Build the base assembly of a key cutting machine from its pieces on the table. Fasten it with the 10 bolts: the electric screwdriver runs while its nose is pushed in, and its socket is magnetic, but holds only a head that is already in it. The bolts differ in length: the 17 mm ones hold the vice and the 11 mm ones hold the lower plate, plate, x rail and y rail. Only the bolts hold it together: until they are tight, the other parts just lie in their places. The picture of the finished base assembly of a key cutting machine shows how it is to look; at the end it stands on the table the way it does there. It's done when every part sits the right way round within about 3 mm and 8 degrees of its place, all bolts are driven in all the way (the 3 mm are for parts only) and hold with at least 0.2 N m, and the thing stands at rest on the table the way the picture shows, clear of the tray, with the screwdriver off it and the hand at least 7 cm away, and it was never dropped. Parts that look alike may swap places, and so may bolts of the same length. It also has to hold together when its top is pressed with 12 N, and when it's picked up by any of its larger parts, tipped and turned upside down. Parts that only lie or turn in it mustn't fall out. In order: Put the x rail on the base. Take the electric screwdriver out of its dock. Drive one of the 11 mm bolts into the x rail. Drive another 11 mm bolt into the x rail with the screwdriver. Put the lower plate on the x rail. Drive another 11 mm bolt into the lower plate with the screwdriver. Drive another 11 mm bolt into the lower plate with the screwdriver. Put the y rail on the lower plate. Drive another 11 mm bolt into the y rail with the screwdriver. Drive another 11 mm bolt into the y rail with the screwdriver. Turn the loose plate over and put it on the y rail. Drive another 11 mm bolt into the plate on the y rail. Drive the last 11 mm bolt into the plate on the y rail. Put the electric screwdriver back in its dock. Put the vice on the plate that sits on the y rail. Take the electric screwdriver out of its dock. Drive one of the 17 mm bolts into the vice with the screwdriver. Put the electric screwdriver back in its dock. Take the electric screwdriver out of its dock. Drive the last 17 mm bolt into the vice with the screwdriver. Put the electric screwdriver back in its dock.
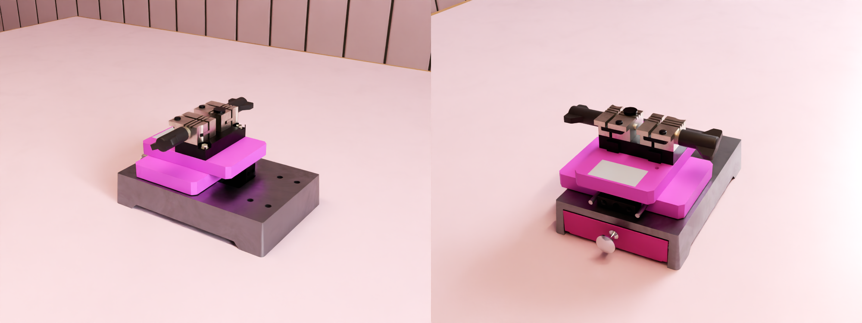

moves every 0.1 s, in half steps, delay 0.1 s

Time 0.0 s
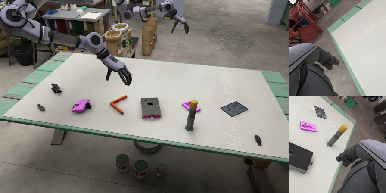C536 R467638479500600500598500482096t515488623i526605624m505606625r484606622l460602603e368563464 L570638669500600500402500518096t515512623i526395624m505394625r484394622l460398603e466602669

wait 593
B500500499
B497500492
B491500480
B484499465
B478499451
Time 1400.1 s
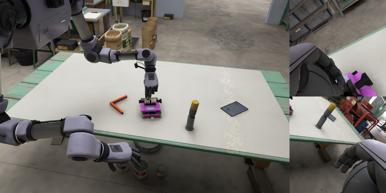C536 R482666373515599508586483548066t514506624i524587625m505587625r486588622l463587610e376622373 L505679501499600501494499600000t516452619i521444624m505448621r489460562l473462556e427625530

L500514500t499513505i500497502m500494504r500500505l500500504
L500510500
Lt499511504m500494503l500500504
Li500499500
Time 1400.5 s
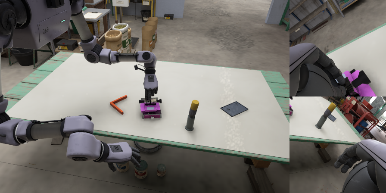C536 R482666373515599508586483548066t514506624i524587625m505587625r486588622l463587610e376622373 L505681501499600501494499600005t515462624i521442625m505443625r489460565l473462559e427625529

hold
L502500500
hold
hold
hold
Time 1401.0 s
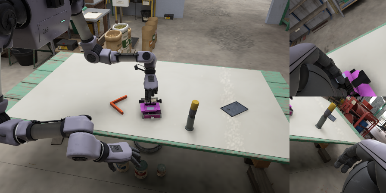C536 R482666373515599508586483548066t514506624i524587625m505587625r486588622l463587610e376622373 L505681501499600501494499600008t515465625i521442625m505442625r489460566l473462560e428625529

L500502500
L500506500
L500506500
L500506500
L500506500
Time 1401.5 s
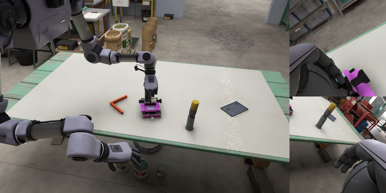C536 R482666373515599508586483548066t514506624i524587625m505587625r486588622l463587610e376622373 L505682501499600501494499600008t515465625i521442625m505442625r489460566l473462560e428625529

L500506500
hold
L498506500
Lt500501500
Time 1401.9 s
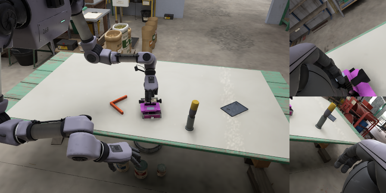C536 R482666373515599508586483548066t514506624i524587625m505587625r486588622l463587610e376622373 L505683501499600501494499600007t515464624i521441625m505442625r489460566l473462560e428625528

hold
hold
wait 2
Lt499501500
hold
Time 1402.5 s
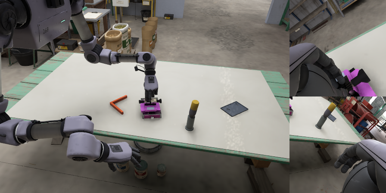C536 R482666373515599508586483548066t514506624i524587625m505587625r486588622l463587610e376622373 L505683501499600501494499600008t515464624i521442625m505442625r489460566l473462560e428625528

hold
Lm500499501
hold
Lt499501501m500498501
L496504501
L496504499i500500501
L496506499
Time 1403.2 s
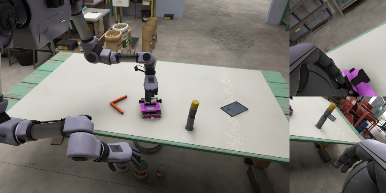C536 R482666373515599508586483548066t514506624i524587625m505587625r486588622l463587610e376622373 L505683501499600501493499600008t515464625i521441625m505442625r489460566l473462560e428625528

hold
Li500499500
hold
hold
hold
Lt499502500i500498500
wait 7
L496504499t500501500
hold
L496500499
L496494501m500498500
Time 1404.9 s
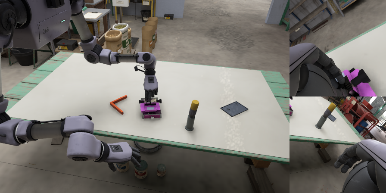C536 R482666373515599508586483548066t514506624i524587625m505587625r486588622l463587610e376622373 L505683501499600501493499600009t515465624i522441625m505441625r489460566l473462560e427625528

L499490502t500504500i500496500m500494500
L505486503t500507500i501493500m500492500
L509486502t500510500i501490500m500491500
L511486502t500511500i501489500m500490500
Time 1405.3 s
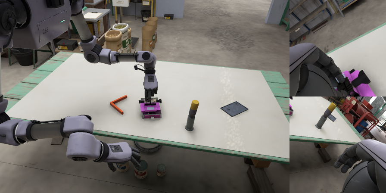C536 R481666373515599508586483548066t514506624i524587625m505587625r486588622l463587610e376622373 L505681501499600501493499600017t515469624i522437625m505436626r489460566l473462560e428625529

L509490504500500502500t500511500i501489500m500490500
L511490504t500511500i501489500m500489500
L511492504t500511500i501490500m500490500
L511494502
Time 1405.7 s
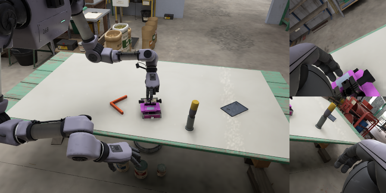C536 R482666373515599508586483548066t514506624i524587625m505587625r486588622l463587610e376622373 L507678502498600501494499600043t515482624i523424625m505424626r489460566l473462560e430625529

L509496502
hold
L502500501
hold
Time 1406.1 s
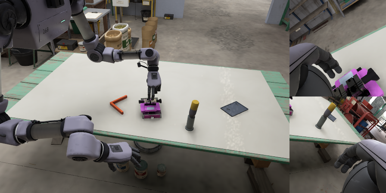C536 R482666373515599508586483548066t514506624i524587625m505587625r486588622l463587610e376622373 L509677502498600501493499600057t515489624i524417625m505417626r489460566l473462560e432624530

hold
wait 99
R500494500
R500484500
R500472498
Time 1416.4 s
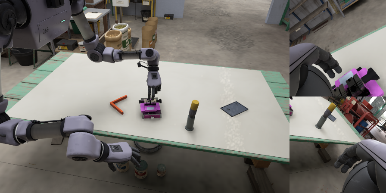C536 R482665373515599508586483548066t514506624i524587625m505587625r486588622l463587610e376621373 L509677502498600501494499600057t515489624i524417625m505417626r489460566l473462560e432624530

R500462500
R500458500
R500464500
R500476500
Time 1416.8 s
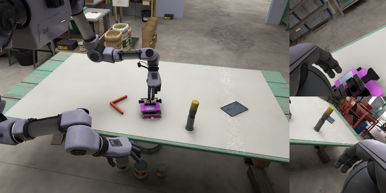C536 R482658373515599508586483548066t514506624i524587625m505587625r486588622l463587610e375620370 L509677502498600501494499600057t515489624i524417625m505417626r489460566l473462560e432624530

R500490500
hold
hold
hold
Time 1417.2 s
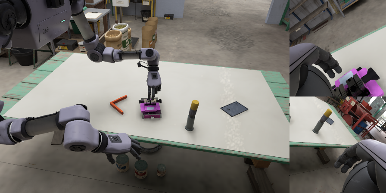C536 R481655373515599508586483548066t514506624i524587625m505587625r486588622l463587610e375619368 L509677502498600501494499600057t515489624i524417625m505417626r489460566l473462560e432624530

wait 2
B500501499
B502505497
B504510494
B506516491
B507521488
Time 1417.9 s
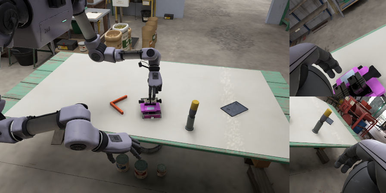C536 R482655374515599508587483547066t514506624i524587625m505587625r486588622l463587610e376619370 L511678503498600501495499600057t515489624i524417625m505417626r489460566l473462560e434624531

B509527485
B511531482
B513536480
B515541477
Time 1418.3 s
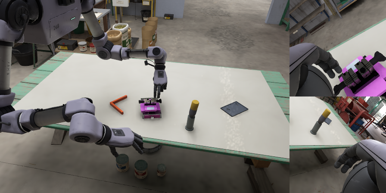C536 R484655381515599507589483543066t514506624i524587625m505587625r486588622l463587610e377619381 L519678509498600501500499600057t515489624i524417625m505417626r489460566l473462560e442624539

B517544475
B518548472
B520553469
B521556467
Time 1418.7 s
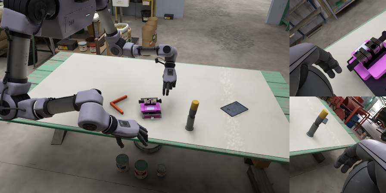C536 R489654392516599506592483536066t514506624i524587625m505587625r486588622l463587610e382619399 L534678516498600501508499600057t515489624i524417625m505417626r489460566l473462560e459624552

B522558467
B523561465
B525564463
B526566462
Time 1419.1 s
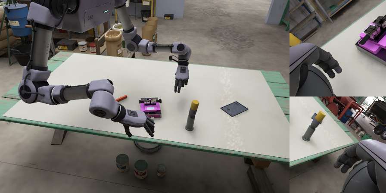C536 R496655405516599505595483526066t514506624i524587625m505587625r486588622l463587610e391619423 L554678524498600502518499598057t515489624i524417625m505417626r489460566l473462560e483624568

R502500500 B526568461
B526568460
B527569459
B527569460
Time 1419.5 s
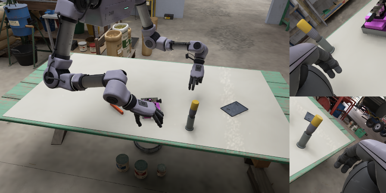C536 R507655420517599503597483514066t514506624i524587625m505587625r486588622l463587610e404619450 L578678531498600502529499596057t515489624i524417625m505417626r489460566l473462560e512624582

B527570460
B526568461
B526568461
B525566462
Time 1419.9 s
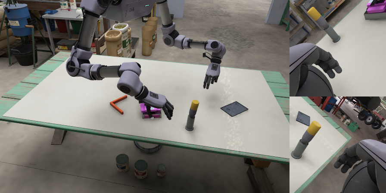C536 R519655433517599501599483503066t514506624i524587625m505587625r486588622l463587610e421619475 L603678535499600502541499591057t515489624i524417625m505417626r489460566l473462560e544624594

B525565462
B524563463
B524561465
B522557467
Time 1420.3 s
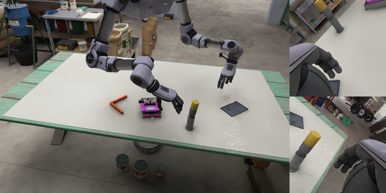C536 R532655444517599499598483491066t514506624i524587625m505587625r486588622l463587610e439619497 L627677536499600502551499586057t515489624i524417625m505417626r489460566l473462560e575624601

B521554468
B519551470
B517547473
B515542476
